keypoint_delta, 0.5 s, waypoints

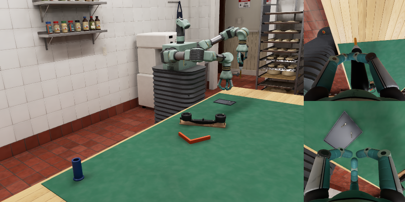R 532 554 1966, 0 100 0, -44 0 -90, 11, tips 0 -14 133, 12 7 133, -12 7 132. L 739 402 2274, -1 100 0, 97 1 -25, 30, tips 0 -9 137, -6 -17 142, -41 3 143. Base. Camera 671, -1 30 95, 100 5 0

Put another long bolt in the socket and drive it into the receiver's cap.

R499500499502500503498500495t500501500i500500500m500500500 L499498499485501503514501495t500492493i479533472m544498484 B500516500
